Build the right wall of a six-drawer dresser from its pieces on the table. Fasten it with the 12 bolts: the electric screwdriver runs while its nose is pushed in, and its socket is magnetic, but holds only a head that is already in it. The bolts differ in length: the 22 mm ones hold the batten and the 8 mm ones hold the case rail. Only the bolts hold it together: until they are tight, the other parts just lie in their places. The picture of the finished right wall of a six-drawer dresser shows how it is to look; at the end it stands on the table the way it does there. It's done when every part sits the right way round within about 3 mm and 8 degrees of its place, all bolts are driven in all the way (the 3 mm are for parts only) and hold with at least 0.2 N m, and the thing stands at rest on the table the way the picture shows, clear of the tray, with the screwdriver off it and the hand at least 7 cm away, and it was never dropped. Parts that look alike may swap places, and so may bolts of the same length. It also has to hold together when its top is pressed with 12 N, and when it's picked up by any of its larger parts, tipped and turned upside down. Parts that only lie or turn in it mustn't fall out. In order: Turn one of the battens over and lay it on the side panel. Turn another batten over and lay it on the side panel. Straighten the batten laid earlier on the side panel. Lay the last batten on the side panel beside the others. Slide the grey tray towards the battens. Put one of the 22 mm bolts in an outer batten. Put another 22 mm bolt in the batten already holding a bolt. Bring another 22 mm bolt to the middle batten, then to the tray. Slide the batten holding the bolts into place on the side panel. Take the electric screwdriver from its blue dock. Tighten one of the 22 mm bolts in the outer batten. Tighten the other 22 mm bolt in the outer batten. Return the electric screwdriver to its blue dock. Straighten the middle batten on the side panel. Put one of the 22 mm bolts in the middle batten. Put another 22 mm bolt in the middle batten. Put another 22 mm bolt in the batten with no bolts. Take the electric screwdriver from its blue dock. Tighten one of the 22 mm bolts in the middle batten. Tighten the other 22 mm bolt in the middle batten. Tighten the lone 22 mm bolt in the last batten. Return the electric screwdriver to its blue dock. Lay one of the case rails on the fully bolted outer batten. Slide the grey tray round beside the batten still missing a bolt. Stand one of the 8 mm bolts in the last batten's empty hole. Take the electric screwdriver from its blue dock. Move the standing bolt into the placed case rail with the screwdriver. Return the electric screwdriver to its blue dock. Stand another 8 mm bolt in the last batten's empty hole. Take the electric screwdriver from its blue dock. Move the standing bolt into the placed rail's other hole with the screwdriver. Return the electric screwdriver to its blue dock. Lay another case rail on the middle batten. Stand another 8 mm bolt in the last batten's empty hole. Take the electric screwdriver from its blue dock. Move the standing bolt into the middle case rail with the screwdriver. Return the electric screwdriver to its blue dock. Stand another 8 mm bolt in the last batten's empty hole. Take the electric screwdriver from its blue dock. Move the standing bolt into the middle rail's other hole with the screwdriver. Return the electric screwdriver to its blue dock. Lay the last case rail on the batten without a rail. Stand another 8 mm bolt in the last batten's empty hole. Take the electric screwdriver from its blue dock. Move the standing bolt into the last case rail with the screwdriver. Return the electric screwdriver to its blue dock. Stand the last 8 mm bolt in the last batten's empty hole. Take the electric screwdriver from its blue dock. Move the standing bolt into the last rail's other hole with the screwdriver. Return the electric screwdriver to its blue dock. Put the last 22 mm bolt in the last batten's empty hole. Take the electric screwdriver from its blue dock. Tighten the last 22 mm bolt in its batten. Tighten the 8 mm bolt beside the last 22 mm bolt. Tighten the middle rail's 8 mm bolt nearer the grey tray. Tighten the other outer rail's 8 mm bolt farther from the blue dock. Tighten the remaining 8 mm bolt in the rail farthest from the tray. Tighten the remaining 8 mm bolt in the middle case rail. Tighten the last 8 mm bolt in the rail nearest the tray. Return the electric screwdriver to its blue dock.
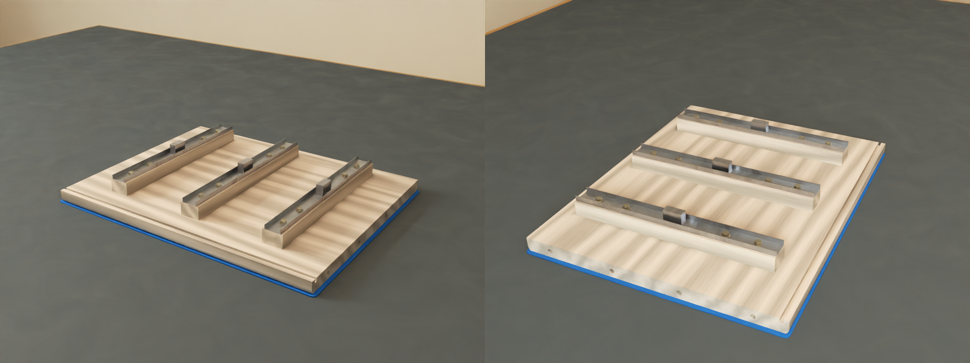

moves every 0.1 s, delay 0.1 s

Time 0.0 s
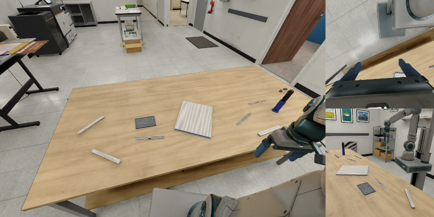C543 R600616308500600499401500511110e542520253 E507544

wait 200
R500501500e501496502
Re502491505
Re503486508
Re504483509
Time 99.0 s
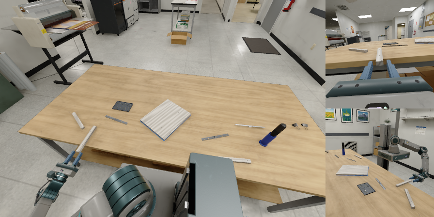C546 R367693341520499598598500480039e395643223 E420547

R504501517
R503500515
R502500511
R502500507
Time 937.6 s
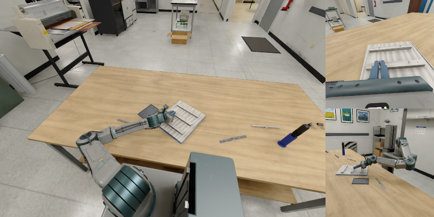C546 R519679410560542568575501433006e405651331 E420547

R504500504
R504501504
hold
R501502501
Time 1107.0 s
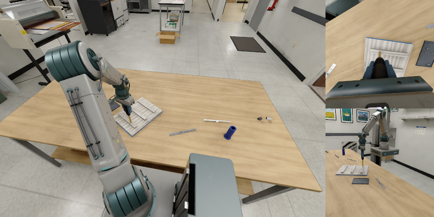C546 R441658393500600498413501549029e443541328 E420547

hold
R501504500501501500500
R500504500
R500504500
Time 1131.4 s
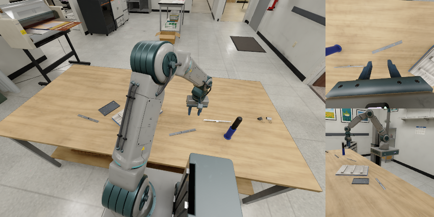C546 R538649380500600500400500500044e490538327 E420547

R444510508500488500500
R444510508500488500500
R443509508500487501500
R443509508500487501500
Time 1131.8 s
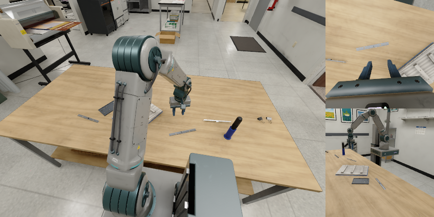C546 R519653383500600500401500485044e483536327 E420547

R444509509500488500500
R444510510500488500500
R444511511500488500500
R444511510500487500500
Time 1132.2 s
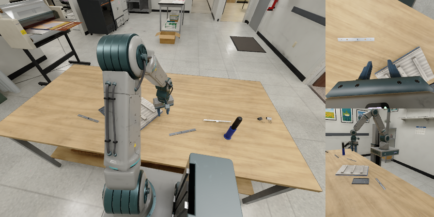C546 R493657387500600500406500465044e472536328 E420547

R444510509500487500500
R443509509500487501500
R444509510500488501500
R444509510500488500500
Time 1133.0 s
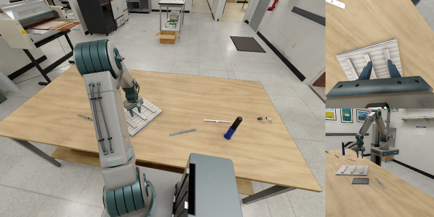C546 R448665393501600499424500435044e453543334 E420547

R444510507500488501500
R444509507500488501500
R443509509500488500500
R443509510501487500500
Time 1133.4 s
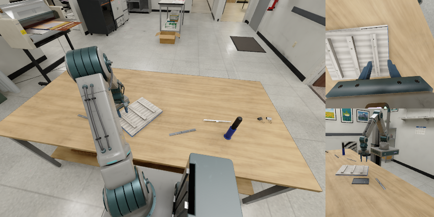C546 R428669396500600499435499424044e445548336 E420547

R444510509501487500500
R445509509500487500500
R445509509500488500500
R446508509500488501500
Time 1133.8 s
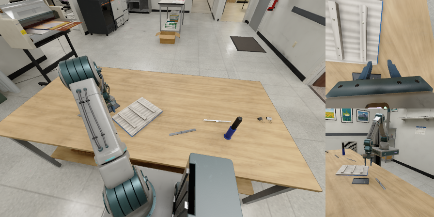C546 R405673399501600499450500413044e434557339 E420547

R450507507500489501500
R457506506500490500500
R468505505501493500500
R480503504501495501500
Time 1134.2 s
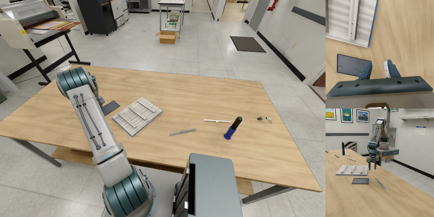C546 R383676402501600499466499406044e423569342 E420547

R491501502
hold
hold
hold
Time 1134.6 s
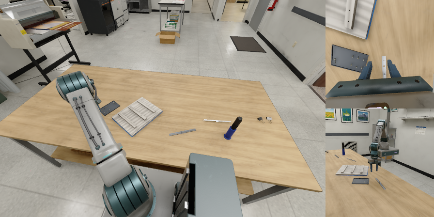C546 R379677403500600500468500405044e422571342 E420547

hold
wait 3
B502500500
B511500500
B526500500
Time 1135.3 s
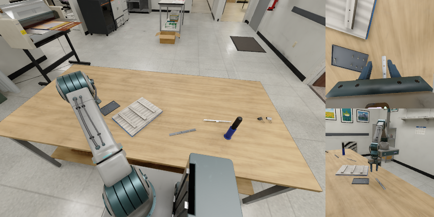C546 R379677403500600500468500405044e422571342 E420547

B542500500
B552500501
B553500500
B545500500
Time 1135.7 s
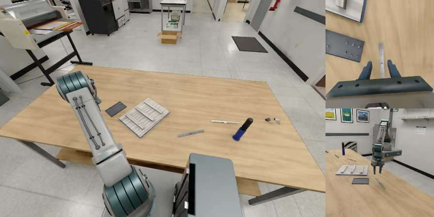C546 R380677403500600500468500405044e423571342 E420547

R501499500 B531500500
hold
R502498499500500500500
R502499499
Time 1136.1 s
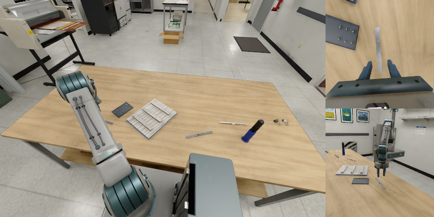C546 R380677403500600500468500405044e423571342 E420547

R500500500
R499501501
R500500500
hold
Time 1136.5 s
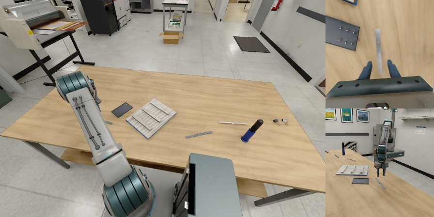C546 R380677403500600500468500405044e422571342 E420547

hold
hold
hold
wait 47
R500500500500500500484
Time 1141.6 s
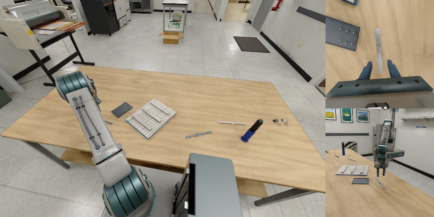C546 R380677403500600500468500405044e422571342 E420547

R500502500
R501506500
R502514500500501500500
R503521500500502500500
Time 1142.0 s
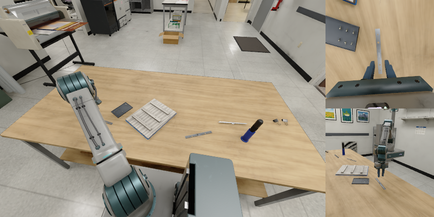C546 R380679403500600500468500405028e422572343 E420547

R503526500500502500500
R502527500500502500500
R501523500
R500519500
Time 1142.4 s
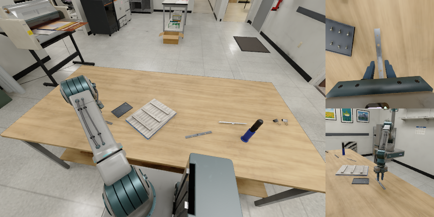C546 R381689403501600499466500406028e421576345 E420547

R500513501
R500509500
R500505500
hold
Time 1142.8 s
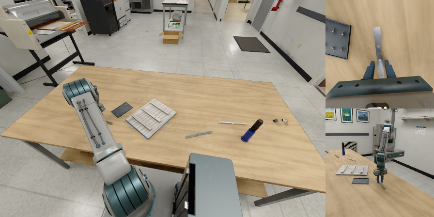C546 R381694403500600499466500406028e420581346 E420547

hold
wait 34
R500500500500500500472
hold
hold
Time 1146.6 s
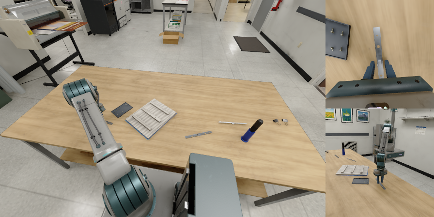C546 R381694403500600500466500406017e420581346 E420547

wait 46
R500499500
R500497500
R500493499
R500487499
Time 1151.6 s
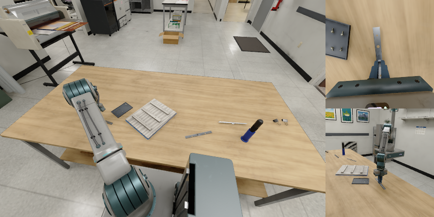C546 R381693403500600500466500406006e420580346 E420547

R501482500
R507480502500501500500
R515482504
R528485507500503500500
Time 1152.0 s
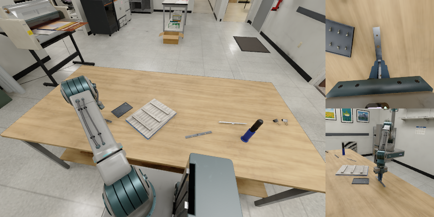C546 R383687404500600500465500406006e423575345 E420547

R538490510500504500500
R547493512500504500500
R550495513500504499500
R552497514500505499500
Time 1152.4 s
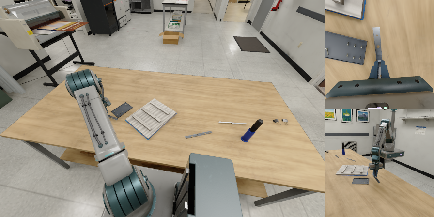C546 R398683408500600500460500408006e432569347 E420547

R552498515500505500500
R553499516500505500500
R553498516500505500500
R552497515500505500500
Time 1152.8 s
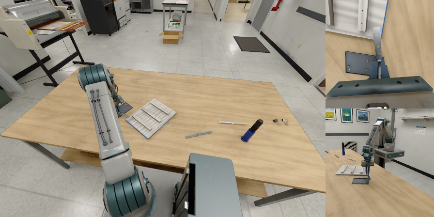C546 R419682414501600500454500411006e443567351 E420547

R551496515500505500500
R552495514500505499500
R552495514500505499500
R553496514500505500500
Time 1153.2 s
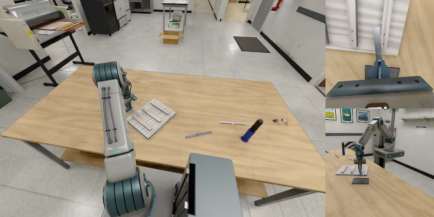C546 R440681420501600500448500415006e454566353 E420547

R553498514500505500500
R552498514500505500500
R550498513500505500500
R550498512500505500500
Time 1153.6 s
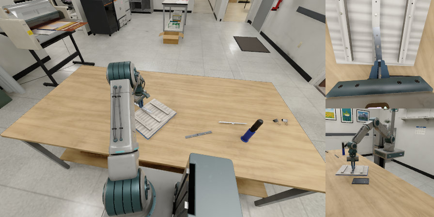C546 R461679426501600499442500419006e465568356 E420547

R551498513501505500500
R551497514501505500500
R549498513500505500500
R542502511500504500500
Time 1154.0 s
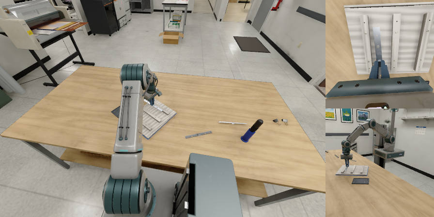C546 R479679431500600500437500422006e473571358 E420547

R532505509500503499500
R519506505
R509506504
R504504502
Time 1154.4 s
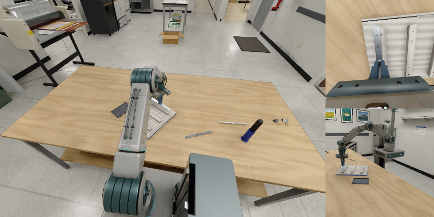C546 R493680435501600499434500425006e481577360 E420547

hold
hold
R499500499
hold
hold
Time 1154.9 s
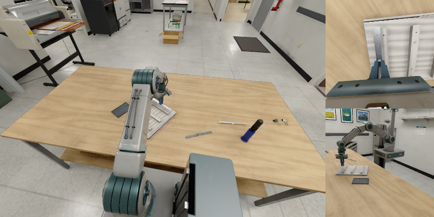C546 R494681435501600500434500425006e481578361 E420547

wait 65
R498501498500500501500
R497502497
R497503496
R496502497
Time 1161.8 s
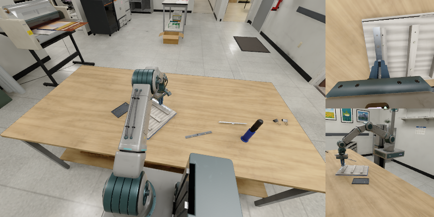C546 R493682435500600500434500425006e481577361 E420547

R496502496
R497502496
R498502496
R497503497
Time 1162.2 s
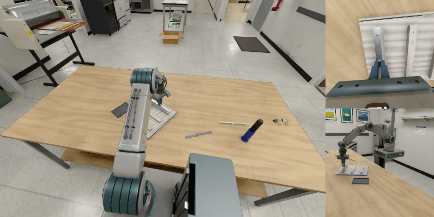C546 R492683433500600500434500425006e480576360 E420547

R496503497
R497503497
R499503499
R500503500
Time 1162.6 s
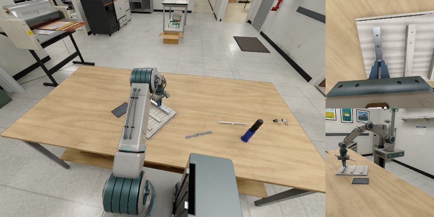C546 R491684432500600500434500425006e480576360 E420547

R500504500
R500503500
R500503500
hold
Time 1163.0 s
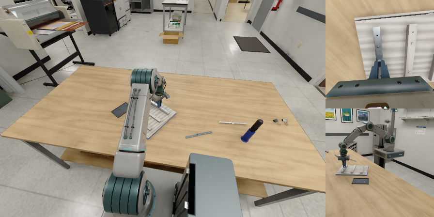C546 R491686432500600499434500425006e480577360 E420547

R500502500
R501502500501500500500
hold
R501501500
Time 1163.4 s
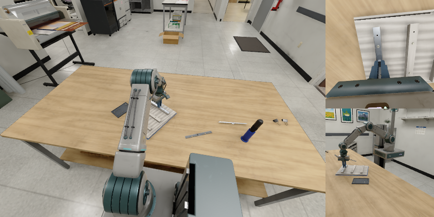C546 R491687432500600500434500425006e480577361 E420547

R500500500
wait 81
R500501500
R499501500
R499502501
hold
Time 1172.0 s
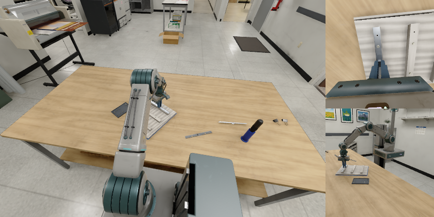C546 R491687432500600500434500425006e480577361 E420547

R500501500
R501501499
R502502499
hold
